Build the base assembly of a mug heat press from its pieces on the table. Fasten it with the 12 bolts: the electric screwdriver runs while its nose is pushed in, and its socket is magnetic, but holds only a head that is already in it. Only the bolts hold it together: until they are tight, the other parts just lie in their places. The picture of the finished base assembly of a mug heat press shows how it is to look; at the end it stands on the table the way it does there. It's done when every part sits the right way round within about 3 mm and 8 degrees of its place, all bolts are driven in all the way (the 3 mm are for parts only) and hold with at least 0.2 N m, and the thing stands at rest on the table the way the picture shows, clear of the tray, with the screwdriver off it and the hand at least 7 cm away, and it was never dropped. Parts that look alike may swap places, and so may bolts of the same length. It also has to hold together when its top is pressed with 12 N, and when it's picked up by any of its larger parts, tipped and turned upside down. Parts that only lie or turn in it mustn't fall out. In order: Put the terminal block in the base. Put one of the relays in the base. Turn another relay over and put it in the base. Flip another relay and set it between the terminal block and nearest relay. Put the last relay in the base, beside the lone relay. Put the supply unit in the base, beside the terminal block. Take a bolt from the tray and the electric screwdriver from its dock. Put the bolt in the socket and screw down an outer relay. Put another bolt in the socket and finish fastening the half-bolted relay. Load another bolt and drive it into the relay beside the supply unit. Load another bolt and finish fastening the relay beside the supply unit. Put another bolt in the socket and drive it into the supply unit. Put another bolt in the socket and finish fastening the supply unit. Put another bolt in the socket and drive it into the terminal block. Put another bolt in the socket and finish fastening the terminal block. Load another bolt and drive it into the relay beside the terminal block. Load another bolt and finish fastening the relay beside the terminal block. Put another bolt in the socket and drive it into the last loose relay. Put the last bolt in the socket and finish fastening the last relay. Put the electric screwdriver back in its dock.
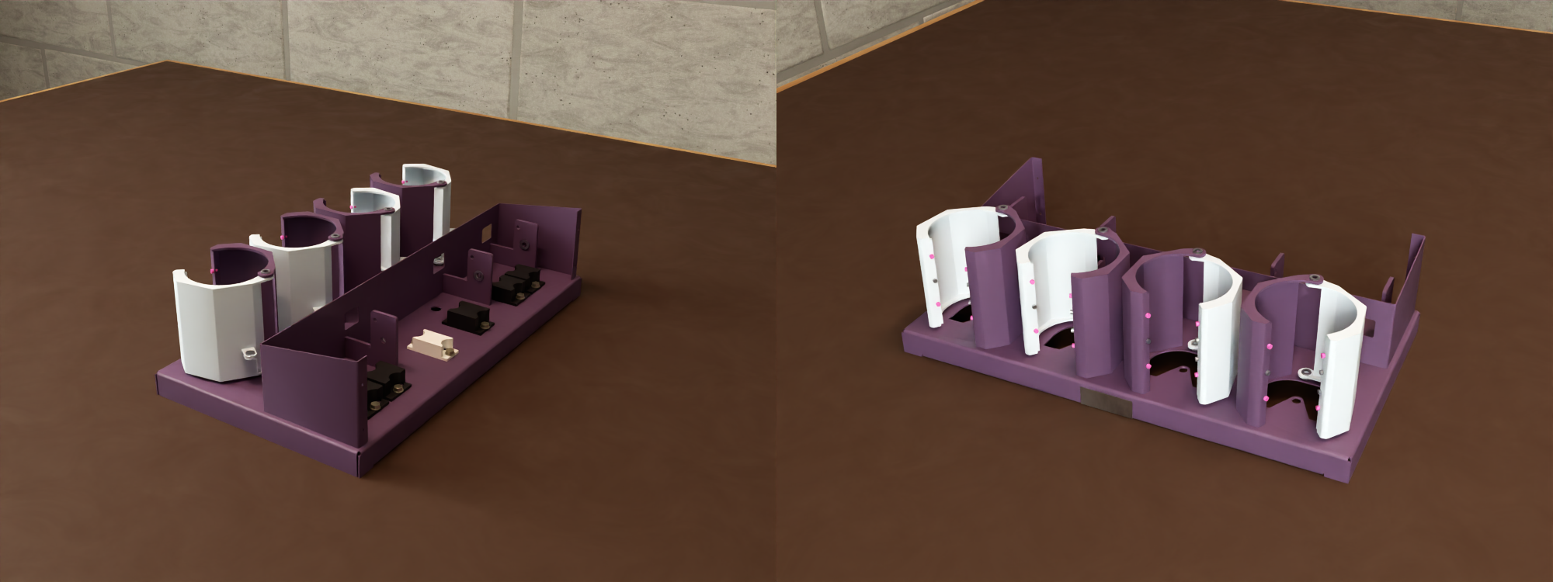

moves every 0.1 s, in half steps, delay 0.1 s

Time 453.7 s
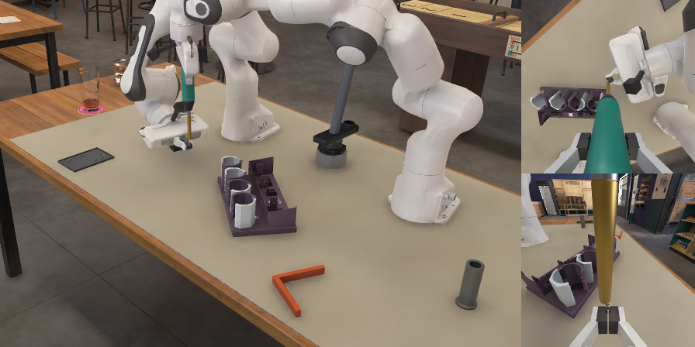C527 R458688663557522421419499441002e466565725 L458637663500600500471500596036e566579612

L500490500500428500500
L502490499501430502500
L501490502500434500500e507490507
L501490502500444500500
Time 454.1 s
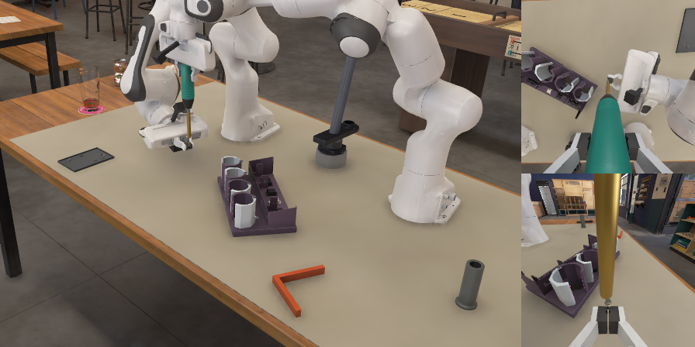C527 R458688663557522421419499441002e466565724 L458635663500600500422500562036e568576615

L500492500500460500500
L499492498500476500500
L500496500500490500500
hold
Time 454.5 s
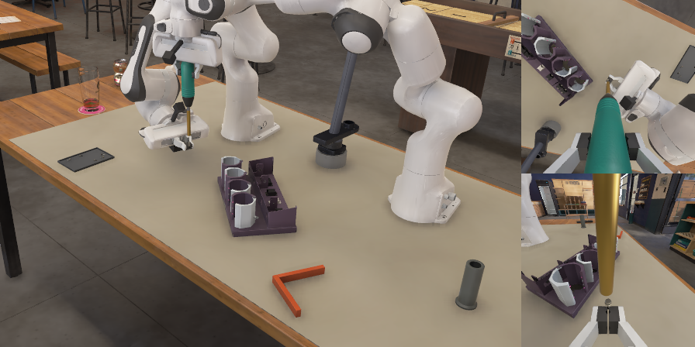C527 R458688663557522421419499441002e466565724 L458634663500600500408500539036e568575616

L500498500500500500500
hold
hold
hold
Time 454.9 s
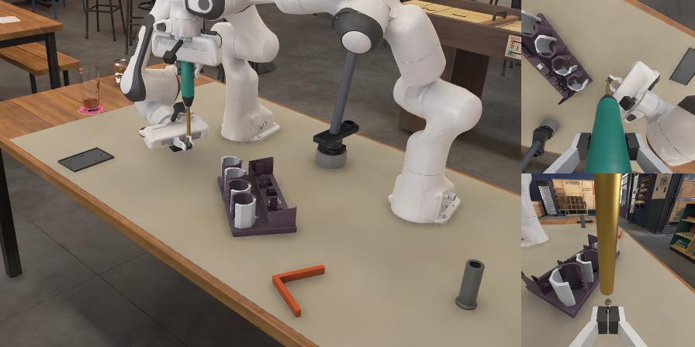C527 R458688663557522421419499441002e466565724 L458634663500600500408500539036e568575616

L502498499500498500500
hold
L500498500
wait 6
L502506499
